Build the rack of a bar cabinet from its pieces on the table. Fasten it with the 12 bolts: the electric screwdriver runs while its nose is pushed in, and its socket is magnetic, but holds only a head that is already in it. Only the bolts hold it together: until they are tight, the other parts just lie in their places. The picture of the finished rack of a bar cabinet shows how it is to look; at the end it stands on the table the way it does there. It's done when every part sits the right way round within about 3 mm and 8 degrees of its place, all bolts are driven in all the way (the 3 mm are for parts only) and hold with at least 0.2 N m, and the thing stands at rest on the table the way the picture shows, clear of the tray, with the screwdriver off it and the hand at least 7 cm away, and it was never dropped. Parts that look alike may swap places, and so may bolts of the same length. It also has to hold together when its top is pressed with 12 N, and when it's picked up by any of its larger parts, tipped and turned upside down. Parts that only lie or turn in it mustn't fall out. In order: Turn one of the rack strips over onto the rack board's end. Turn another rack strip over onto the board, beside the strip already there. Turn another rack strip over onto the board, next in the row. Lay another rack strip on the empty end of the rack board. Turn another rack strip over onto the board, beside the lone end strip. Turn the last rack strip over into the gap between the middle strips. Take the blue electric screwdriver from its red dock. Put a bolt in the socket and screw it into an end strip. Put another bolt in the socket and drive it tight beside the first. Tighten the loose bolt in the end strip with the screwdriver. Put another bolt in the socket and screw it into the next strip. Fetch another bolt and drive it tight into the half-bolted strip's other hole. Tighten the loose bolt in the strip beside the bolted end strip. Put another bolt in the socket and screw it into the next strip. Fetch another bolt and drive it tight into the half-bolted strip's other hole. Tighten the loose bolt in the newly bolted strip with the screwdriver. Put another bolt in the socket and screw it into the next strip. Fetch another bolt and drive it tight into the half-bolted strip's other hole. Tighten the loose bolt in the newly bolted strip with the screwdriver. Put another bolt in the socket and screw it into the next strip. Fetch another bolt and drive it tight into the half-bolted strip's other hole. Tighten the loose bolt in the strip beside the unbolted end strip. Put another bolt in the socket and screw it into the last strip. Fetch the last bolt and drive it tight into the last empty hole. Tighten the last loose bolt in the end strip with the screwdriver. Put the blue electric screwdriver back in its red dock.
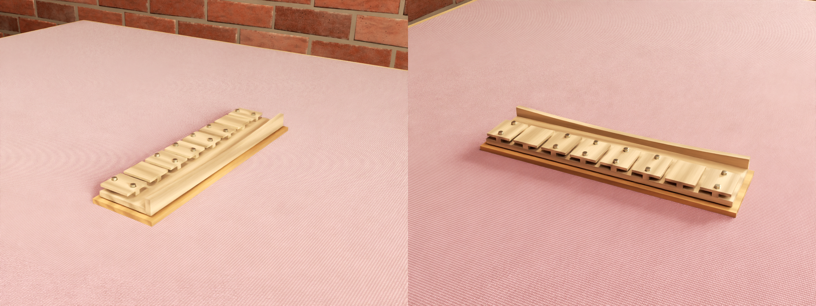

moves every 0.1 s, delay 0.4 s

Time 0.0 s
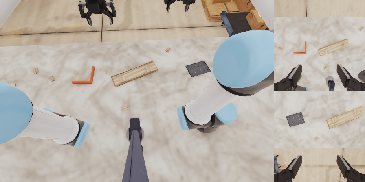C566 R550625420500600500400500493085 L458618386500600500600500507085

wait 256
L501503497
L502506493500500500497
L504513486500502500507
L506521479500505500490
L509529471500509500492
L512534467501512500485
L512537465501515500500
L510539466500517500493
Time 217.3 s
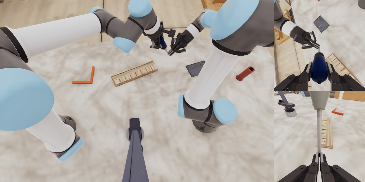C566 R553684399435562456444500583002 L531645385541587527473540412036

hold
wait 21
R500501500500500500504
hold
R501499501
R502497502
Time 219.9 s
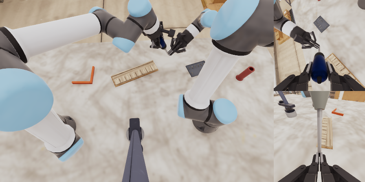C566 R553684399434561456444500583002 L530644385541587527473540412036

R504496503
R507495504 L498500498
R511494503499502499500 L495501497
R520496500498507496500 L494501496499500501500
R527499498497513492500 L494502495497500504500
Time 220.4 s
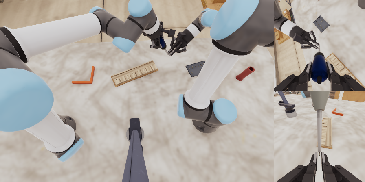C566 R553684400434561456444500583010 L530644385540587527473540412036

R529503496496520488500 L496501497495500507500
R529505495496524485500 L498500499493500510500
R527506494496526484500 L500501500491500514500
R525507494495527483500 L502502501490500516500
R523507494495527483500 L503505502490500516500
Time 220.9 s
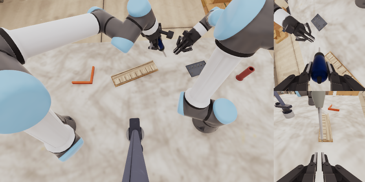C566 R563682400434566464457507590010 L528645383537590524471536411036

R522506494495526483500 L503508501491500515500
R523506493495527483500 L504512501492500512500
R522507493496527483500 L503514502494500508500
R521508494496526483500 L501514502497500504500
R522508494495527483500 L500511501
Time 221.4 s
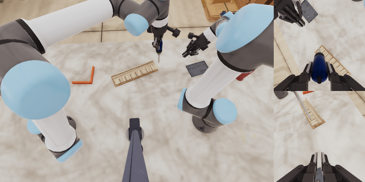C566 R578685397444582488510521597010 L529647383511599507465511407036

R523509493495527483500 L500507500
R524511492495526482500 L500504500
R524514492495526483500 L500502500500500501500
R523517492495525484500
R519524493496520487500
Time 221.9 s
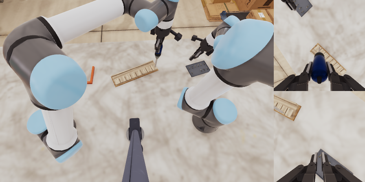C566 R590690394469595502562519576010 L529655384500600500464500407036

R514527495498514490500
R507523496499507494500
R502514499
R500508500500500499500
hold
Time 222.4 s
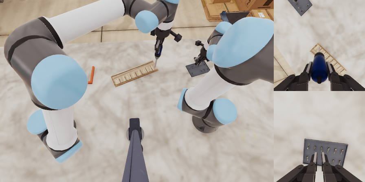C566 R602700390496600501591503541010 L529656384499600500464500407036

R500500500
hold
hold
hold
hold
hold
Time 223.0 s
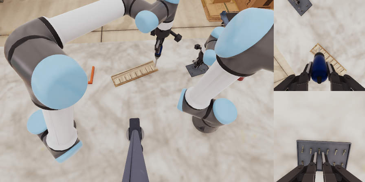C566 R604705389500600500593500538010 L529656384499600500464500407036

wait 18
R500502500
R499503500 L501501500
R499503501 L501502500
R500502501 L500502499
R500502500 L500501500
L500500500
R500501500 L500500500
R500501500
R500502500
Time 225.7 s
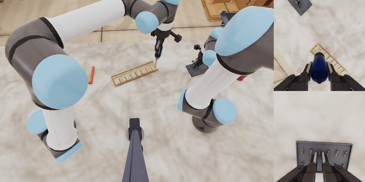C566 R603707389500600500593500538010 L530657384499600500464500407036

hold
hold
hold
R500501500
hold
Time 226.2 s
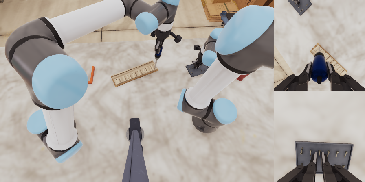C566 R603707389500600500593500538010 L530657384499600500464500407036

hold
hold
hold
hold
hold
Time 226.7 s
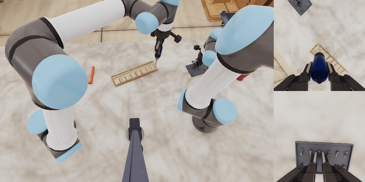C566 R603707389500600500593500538010 L530657384499600500464500407036

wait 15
R500501500500500500495
R500501500500500500495 L500500500
R500501500500500500490 L500501501
L500501501
L500501500
L500501500
L500501500
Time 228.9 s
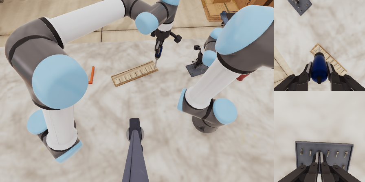C566 R603707389500600500593500538002 L530657384499600500464500407036

L500501500
L500501500
hold
L500500500
hold
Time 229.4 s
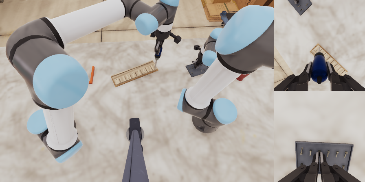C566 R603707389500600500593500538002 L530658384499600500464500407036

hold
hold
hold
hold
hold
